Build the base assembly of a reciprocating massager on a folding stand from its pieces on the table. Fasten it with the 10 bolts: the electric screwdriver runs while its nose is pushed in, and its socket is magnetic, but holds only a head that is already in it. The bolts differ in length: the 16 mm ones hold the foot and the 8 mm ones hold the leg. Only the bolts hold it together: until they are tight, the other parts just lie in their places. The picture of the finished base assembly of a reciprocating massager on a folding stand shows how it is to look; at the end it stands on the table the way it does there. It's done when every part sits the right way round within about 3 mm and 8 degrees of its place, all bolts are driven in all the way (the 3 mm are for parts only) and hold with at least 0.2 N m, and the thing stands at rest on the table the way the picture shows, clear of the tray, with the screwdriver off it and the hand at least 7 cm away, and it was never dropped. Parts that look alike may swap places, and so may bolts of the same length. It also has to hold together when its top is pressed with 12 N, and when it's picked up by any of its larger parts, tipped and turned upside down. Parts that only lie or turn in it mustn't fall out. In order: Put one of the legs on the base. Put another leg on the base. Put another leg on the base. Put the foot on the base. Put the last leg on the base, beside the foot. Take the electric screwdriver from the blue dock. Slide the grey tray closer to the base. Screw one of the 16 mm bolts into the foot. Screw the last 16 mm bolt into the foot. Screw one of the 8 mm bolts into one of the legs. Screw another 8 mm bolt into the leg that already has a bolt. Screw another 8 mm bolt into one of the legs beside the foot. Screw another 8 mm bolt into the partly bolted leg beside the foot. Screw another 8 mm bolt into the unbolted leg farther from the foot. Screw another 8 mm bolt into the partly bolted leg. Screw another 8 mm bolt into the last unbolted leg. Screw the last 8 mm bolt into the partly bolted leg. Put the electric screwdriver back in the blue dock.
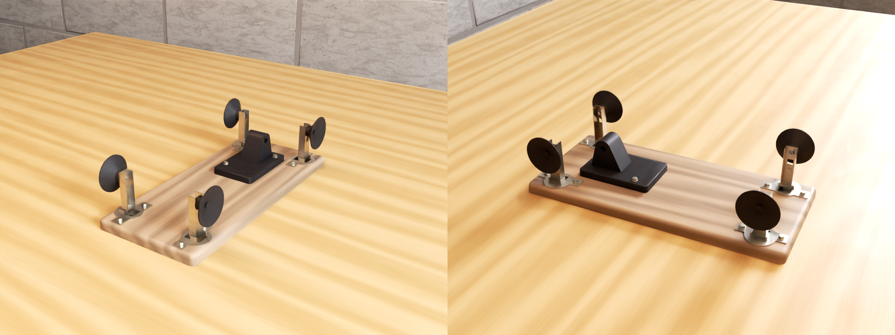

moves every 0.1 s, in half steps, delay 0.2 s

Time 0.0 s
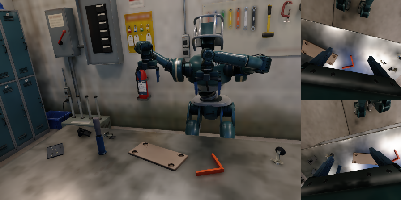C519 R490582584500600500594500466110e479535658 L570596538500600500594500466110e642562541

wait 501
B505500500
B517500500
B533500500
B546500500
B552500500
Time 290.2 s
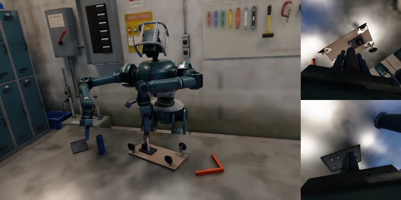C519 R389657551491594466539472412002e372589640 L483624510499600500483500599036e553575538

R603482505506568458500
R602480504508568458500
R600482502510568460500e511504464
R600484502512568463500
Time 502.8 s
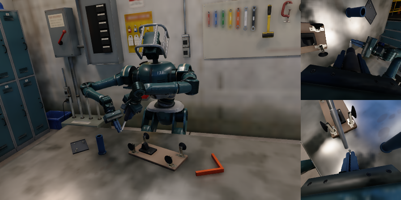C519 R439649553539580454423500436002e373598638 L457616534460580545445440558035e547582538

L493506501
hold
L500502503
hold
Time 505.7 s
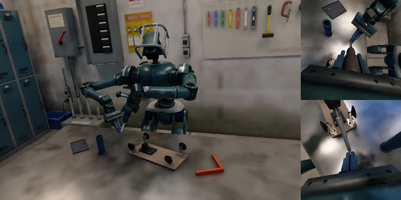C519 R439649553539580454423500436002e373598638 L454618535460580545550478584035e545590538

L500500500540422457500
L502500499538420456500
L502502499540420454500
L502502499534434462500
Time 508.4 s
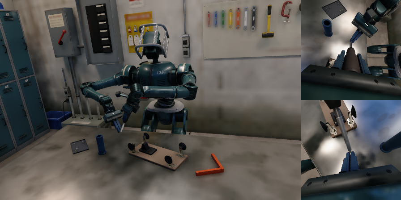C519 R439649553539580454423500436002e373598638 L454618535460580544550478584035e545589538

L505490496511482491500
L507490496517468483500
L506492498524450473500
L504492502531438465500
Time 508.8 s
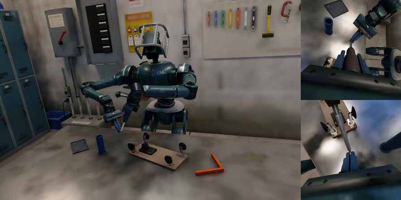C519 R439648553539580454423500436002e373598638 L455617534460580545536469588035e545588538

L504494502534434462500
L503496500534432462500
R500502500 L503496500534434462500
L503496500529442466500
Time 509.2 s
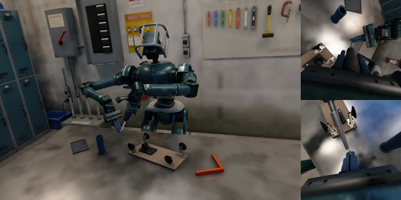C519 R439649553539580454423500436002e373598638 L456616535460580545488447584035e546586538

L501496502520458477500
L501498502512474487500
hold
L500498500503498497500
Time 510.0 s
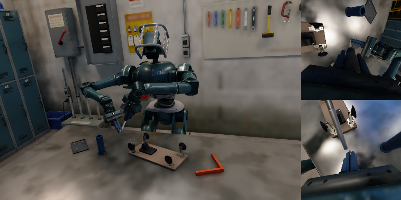C519 R439649553539580454423500436002e373598638 L457616535460580545445440558035e547583538

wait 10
L499500498
L495504497
L492508497
L493510498
R500498500 L496508501
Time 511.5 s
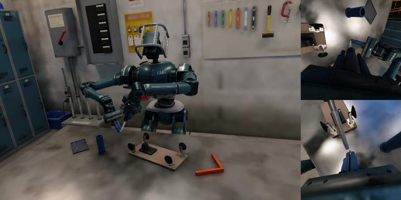C519 R439649553539580454423500436002e373598638 L455617534460580545445440558035e546583538

L497504503
L497500503
L498500501
L498500501
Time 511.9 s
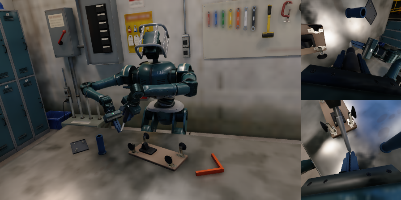C519 R439649553539580454423500436002e373598638 L455618535460580545445440558035e545584538

hold
L501500502
L500500503
L500500503497508505500
L498500501486526515500
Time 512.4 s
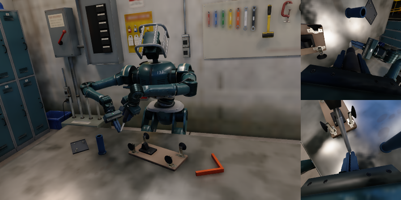C519 R439649553539580454423500436002e373598638 L454618535460580545445440558035e545584538

L498500501477546525500
L500500503468564536500
L500498503463576543500
L501496502460580546500e498508501
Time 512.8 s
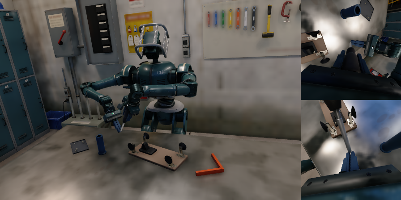C519 R439649553539580454423500436002e373598638 L454619535460580545464442573035e545585538

Re500504500 L498498501463576543500
L498498501469564535500e497510500
Re498508501 L498500501480544526500
L500492500491520514500
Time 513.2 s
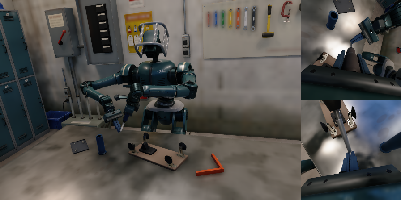C519 R439648552539580454423500436002e373597638 L454618535460580544529465589035e545588538

hold
hold
hold
hold
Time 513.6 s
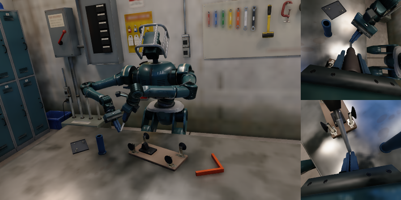C519 R439648553539580454423500436001e373598638 L454618536460580545550478584035e545588538

hold
hold
L500498500500500503500
hold
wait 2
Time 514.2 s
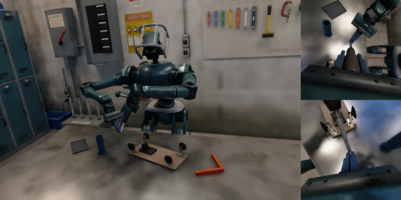C519 R439649553539580454423500436001e373598638 L454618536460580544550478584035e545589538

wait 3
R501502502500500500515
R501502502500500500508
hold
hold
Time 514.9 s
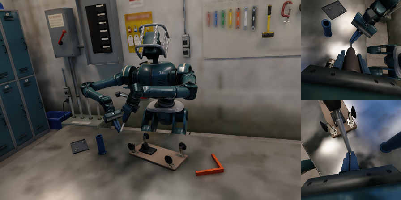C519 R439649553539580454423500436006e373598638 L454618536460580544550478584035e545589538

hold
hold
R497498500 L500498500499500498500
R493496504 L503494497499498496500
R480494510501498504500 L506488492499494493500
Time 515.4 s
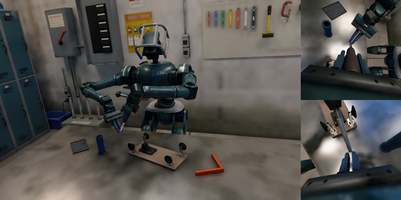C519 R439649553539580454423500436009e373598638 L454618536460580545550478584035e545589538

R452496515508496512500 L508486482494486484500
R425500515514496519500 L511488477488478474500
R403508511519492528500 L510492475484468464500
R390516509523490533500 L509494471480458459500
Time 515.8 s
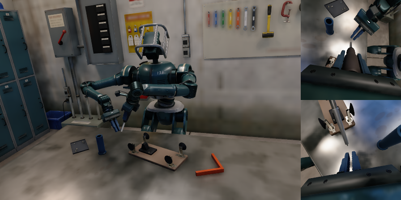C519 R434648555536582456424498435009e372596641 L455616533463584540543477587035e544585538

R386518510525490534500 L508496469474456459500
R387518511528488534500e503482482 L509498471473456463500
R386514510528488534500 L509506474475460469500
R386514507528488534500 L509520476480468477500
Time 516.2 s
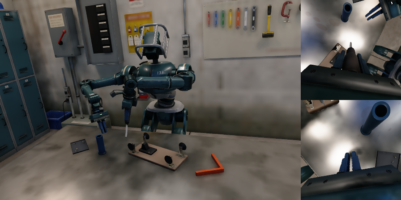C519 R411651557518594472430492429009e371594641 L457615527482597518510483598035e538575541

R386514507529488533500 L505538482488480486500
R385512505531490532500 L504542486493490492500
R388512508531490532500 L502536496
R394516510529488530500 L500522500
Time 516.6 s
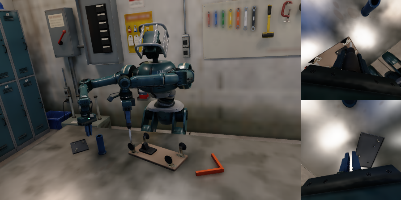C519 R386654559495600494439492421009e373591635 L459620522498600501484499599035e533571543

R416524510524490524500
R440528507517494517500 L500500500
R469526504
R489518499503498503500
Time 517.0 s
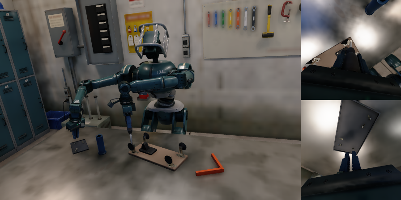C519 R364658561475596514446498416009e375591627 L459626521499600500483500598035e532573542

R499510498
hold
hold
hold
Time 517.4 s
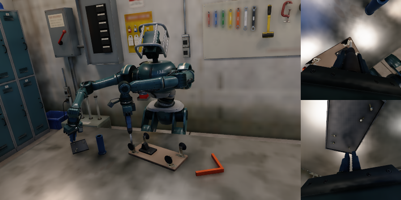C519 R359662561471594518448500415009e377593625 L459626521499600500483500598035e532573542

hold
hold
hold
hold
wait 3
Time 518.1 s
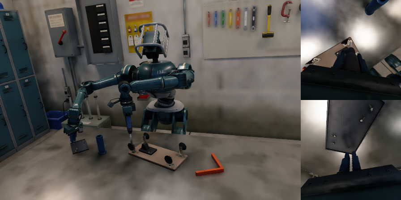C519 R360662561471594517448500415009e377593625 L459626521499600500483500598035e532573542

hold
hold
hold
hold
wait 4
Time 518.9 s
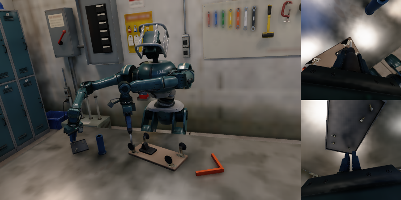C519 R359662561471594517448500415009e377593625 L459626521499600500483500598035e532573542

hold
hold
hold
hold
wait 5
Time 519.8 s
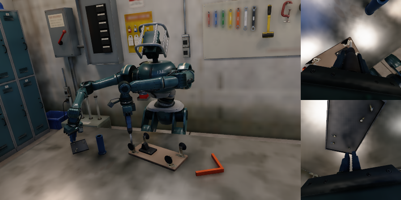C519 R359662561471594517448500415009e377593625 L459626521499600500483500598035e532573542

hold
hold
hold
hold
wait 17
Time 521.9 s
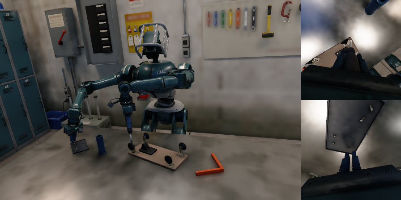C519 R359662561471594517448500415009e377593625 L459626521499600500483500598035e532573542

hold
hold
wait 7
R500502500 L497498500
R500504500 L495500497
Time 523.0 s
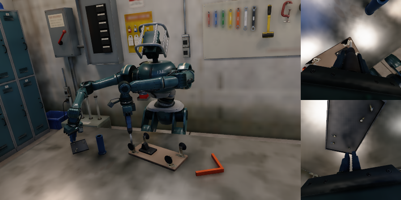C519 R359662561471594517448500415009e377593625 L459626521499600500483500598035e532573542

R500508500 L495502497
R500514503 L497502497
R500514503 L500502500
R498512501 L501502502
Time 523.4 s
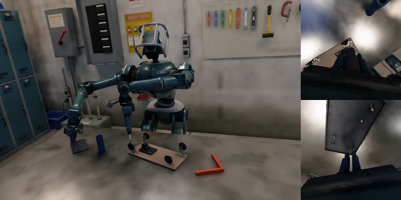C519 R359664561471594517448500415009e377594625 L458626521499600500483500598035e531573542

R500508500 L501502502
R500504500
R499502498 L500502500
L502504499
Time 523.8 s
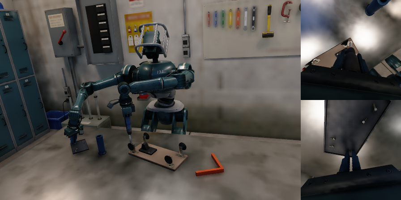C519 R359666561471594517448500415009e377595624 L458627521499600500483500598035e531574542

hold
hold
R501500502500500500491 L500498500497500500500
hold
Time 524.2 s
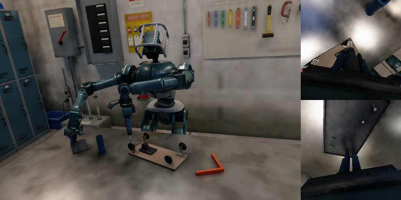C519 R359666561471594517448500415009e377595624 L458628521499600500483499598035e531574542

R500500500
hold
hold
hold
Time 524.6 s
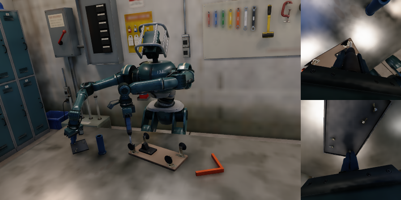C519 R359666561471594517448500415002e377595624 L458628521499600500483500599035e531574542

hold
hold
hold
hold
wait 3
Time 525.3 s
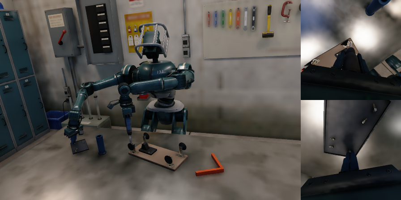C519 R359666561471594517448500415002e377595624 L458628521499600500483500599035e531574542

hold
hold
hold
R500494500 L500502500
R503484500 L500506500
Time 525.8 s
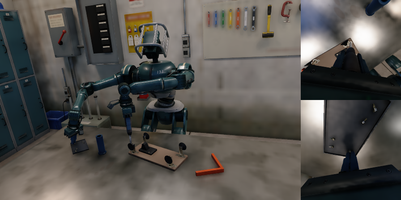C519 R359666561471594517448500415002e377595624 L458628521499600500483500599035e531574542

R518476500496502498500 L501508502
R541470498492506494500 L500510500
R568472493488508489500 L499512498
R590476487484510485500
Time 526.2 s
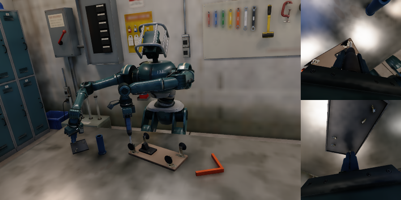C519 R362663561472595516447498415002e376593626 L458629521498600499483501598035e532575542

R602480485484512482500
R607480486483512480500
R607482488483510480500 L500510500
R606484490483510480500
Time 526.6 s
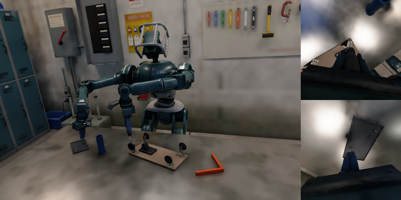C519 R379657559482598507441495420002e375592628 L458629521499600500483500598035e531575542

R604488488483512480500
R603488487484512479500e502502493 L499510498
R606486487485512476500
R607484486484512479500
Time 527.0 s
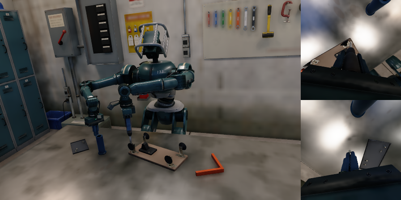C519 R403654557496600495433493426002e375593629 L458629521499600500483500598035e531575542

R606484487486510481500
R599484488487510479500
R576488492490508482500 L500510500
R550492496494504490500
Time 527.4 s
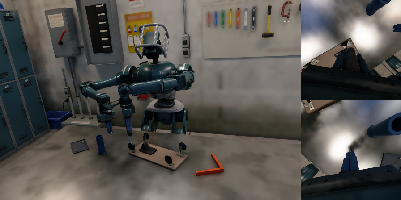C519 R426650554511598483426496432002e377595625 L458629521499600500483500598035e531576542

R526496499496502495500
L500510497
hold
hold
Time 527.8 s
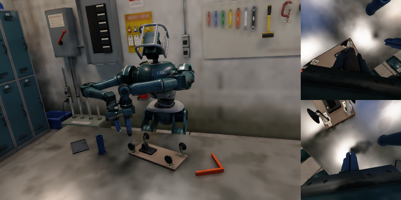C519 R439648553518595477423499436002e378596622 L458629521499600499483500598035e531576542

L502510499
L500512500
hold
hold
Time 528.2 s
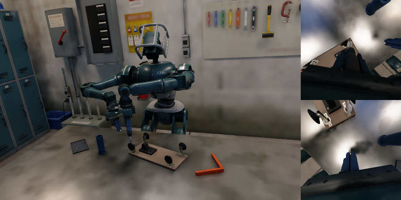C519 R439648553519595476423499436002e378596622 L458630521498600500483500598035e531576542

hold
hold
hold
hold
